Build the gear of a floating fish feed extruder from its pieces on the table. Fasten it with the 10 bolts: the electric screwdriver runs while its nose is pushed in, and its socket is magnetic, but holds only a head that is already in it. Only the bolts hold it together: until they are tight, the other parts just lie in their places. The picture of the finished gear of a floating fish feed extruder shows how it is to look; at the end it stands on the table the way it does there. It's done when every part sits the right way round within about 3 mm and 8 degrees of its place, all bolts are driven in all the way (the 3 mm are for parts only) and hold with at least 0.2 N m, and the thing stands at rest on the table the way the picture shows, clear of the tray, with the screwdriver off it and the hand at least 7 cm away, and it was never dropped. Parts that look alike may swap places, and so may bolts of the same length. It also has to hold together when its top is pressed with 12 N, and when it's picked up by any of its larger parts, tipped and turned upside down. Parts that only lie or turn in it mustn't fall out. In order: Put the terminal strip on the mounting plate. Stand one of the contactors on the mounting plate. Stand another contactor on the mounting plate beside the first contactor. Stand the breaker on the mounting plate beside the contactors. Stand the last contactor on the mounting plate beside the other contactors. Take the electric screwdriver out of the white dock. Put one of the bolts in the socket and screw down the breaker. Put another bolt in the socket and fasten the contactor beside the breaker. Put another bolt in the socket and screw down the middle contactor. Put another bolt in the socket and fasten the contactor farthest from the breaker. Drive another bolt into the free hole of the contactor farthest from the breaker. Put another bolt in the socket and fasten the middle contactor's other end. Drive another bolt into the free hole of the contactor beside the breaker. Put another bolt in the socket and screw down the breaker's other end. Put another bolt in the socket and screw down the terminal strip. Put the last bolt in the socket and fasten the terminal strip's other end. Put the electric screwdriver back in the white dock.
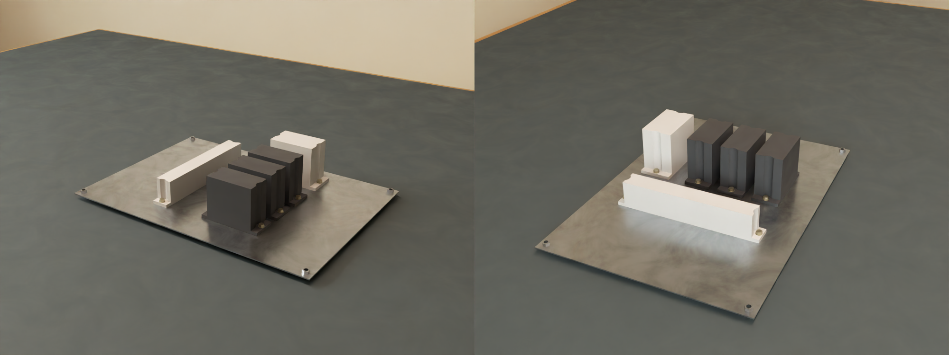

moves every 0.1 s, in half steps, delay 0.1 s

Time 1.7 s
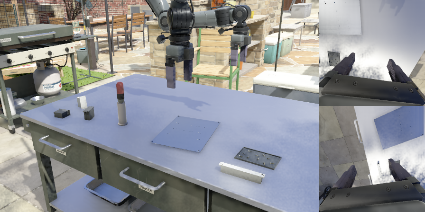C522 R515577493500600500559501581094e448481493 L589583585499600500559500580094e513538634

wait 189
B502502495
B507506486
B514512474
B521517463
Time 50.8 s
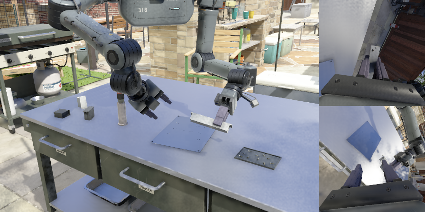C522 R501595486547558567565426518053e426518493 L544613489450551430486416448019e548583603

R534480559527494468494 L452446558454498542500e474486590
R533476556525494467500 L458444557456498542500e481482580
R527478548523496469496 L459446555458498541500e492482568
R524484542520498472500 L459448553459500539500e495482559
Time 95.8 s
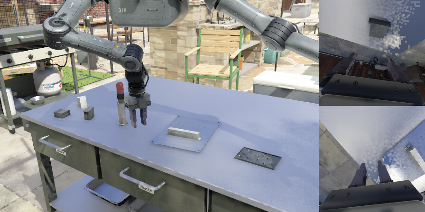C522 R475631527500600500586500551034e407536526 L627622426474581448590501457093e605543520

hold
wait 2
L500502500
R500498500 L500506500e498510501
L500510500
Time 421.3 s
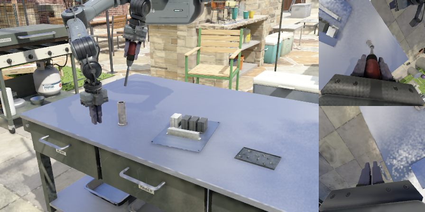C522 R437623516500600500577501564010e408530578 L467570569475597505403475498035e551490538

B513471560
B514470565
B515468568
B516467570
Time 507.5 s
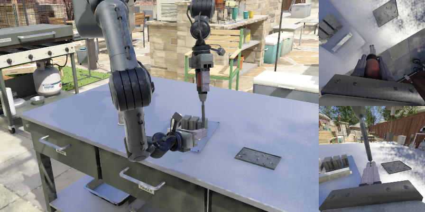C522 R539628501579515559561480423001e481555419 L538591511503597475526475407034e547501598

R496496499481506524500 L501500498
R494496500482506522500 L501502498499496502500
R496496499488504515500 L501502498499464510500
L501502498499422520500
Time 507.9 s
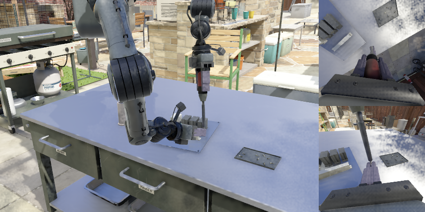C522 R537628501577538551561480423001e482548414 L538591511502597476531476408034e547503597

L501504498497400526500
L500502500497394528500e498534508
L500500500497394528500
L502500499497394528500
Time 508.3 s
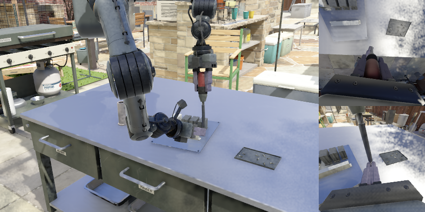C522 R537628501577539551561480423001e482547414 L537591511501597476589488456034e547510599

L501502498497396528500e499514502
L501502498497400526500e500500500
R499498502 L502500499498444514500
L502502499498498499500
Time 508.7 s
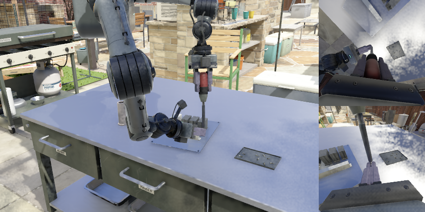C522 R538628501577539551561480423001e482548414 L538591510500597476596507528034e547512599

L501504498500516494500
hold
hold
hold
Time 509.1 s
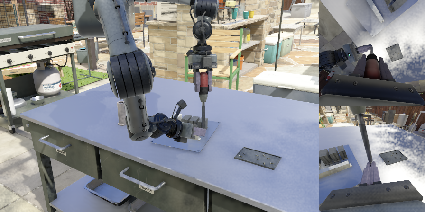C522 R537628501577539551561480423001e482548414 L538591510500597476597506523034e547512599

hold
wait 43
R499498502501500498514
R499498502501500498508
L502500501
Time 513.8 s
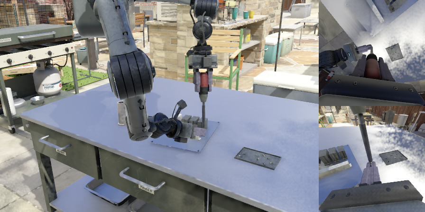C522 R537628501577538551561480423006e482548415 L538591510500597476597506523034e547512599

hold
hold
hold
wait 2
L499490502
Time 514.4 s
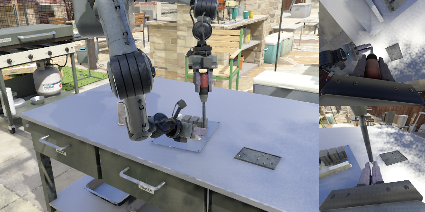C522 R537628501577538551561480423009e482548415 L538591511501597476597505523034e547512599

L501478504
R495496495 L500472515500504500500e504474516
R483490485501500502500 L500474531501508498500e505458526
R484490481510504511500 L497482551502512499500e504460540
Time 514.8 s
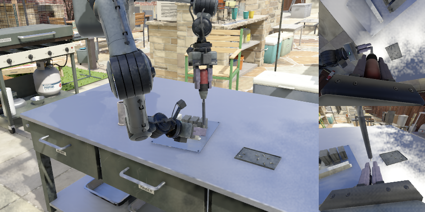C522 R536627500577538551561480423009e480547413 L538587513500597476598505520034e548507602

R500496484522512525500 L495496567505518497500
R521504491532520535500 L499508581505524497500
R532510496535522540500 L504514588505526497500
R536510497535524540500 L500514593507528498500e489490572
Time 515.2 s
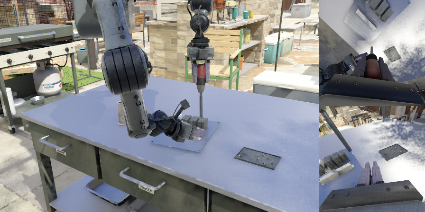C522 R538627497574545550553507416009e481543410 L537587529499598479600502505034e547504617

R538510496535526540500 L494514592507528498500
R538512498536528543500 L492514591505526497500
R538514498534530542500 L491514591505526497500
R537510500532530542500 L492512591507528498500
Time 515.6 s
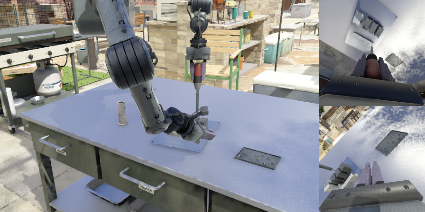C522 R546630496569554549527544414009e484540411 L536591550497599483599500484034e543503634

R540510498532532542500 L496514592507528498500e471492571
R538510498531534541500e523498500 L497518590504526499500
R535510499531534541500 L496520584504524501500
R537508500529536539500 L497530565502520501500
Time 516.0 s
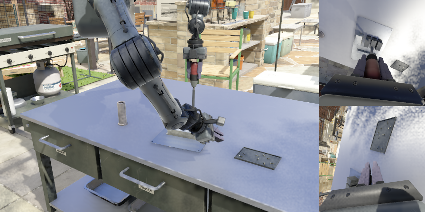C522 R555632496562563547489567426009e488539411 L535595570495599488593500464034e535503649

R538510498529538539500 L496546538500512500500
R536508497527538540500 L496552515498506501500e494526509
R537506493525538540500e524500511 L496552501
R538504496525540538500 L497544497498500501500
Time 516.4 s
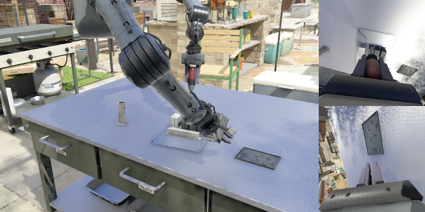C522 R563634495555571544449571451009e492540413 L534605577494599488590501456034e533508653

R540506498525542538500 L500534494
R534514497523544539500 L499522498
R535510495521544537500 L501504498
R538510498519544536500 L500500500
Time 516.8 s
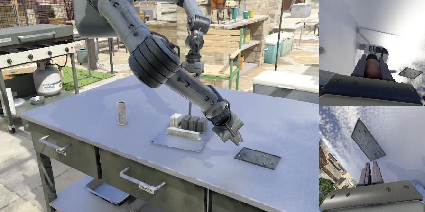C522 R571636494548578541419557485009e498542417 L534612576493599487590500456034e533511652

R536510497519546536500
R536510497517546536500
R536510495516548535500
R540508496516548533500e534510534
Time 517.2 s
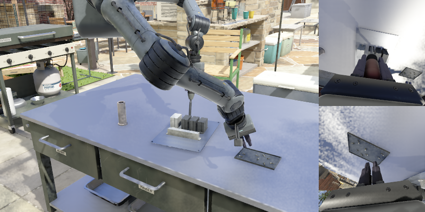C522 R579638494539584537408533523009e504545423 L534612576493599487590500456034e533511651

R538508498514548533500
R535510499510548532500
R529520499509544527500
R521526499507532520500
